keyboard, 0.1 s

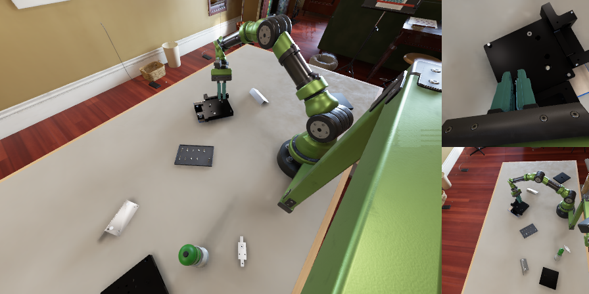R 4 476 658, 2 82 -58, -100 0 -4, 11. Camera 537, 0 81 59, 100 0 0

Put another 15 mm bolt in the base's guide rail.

> f2
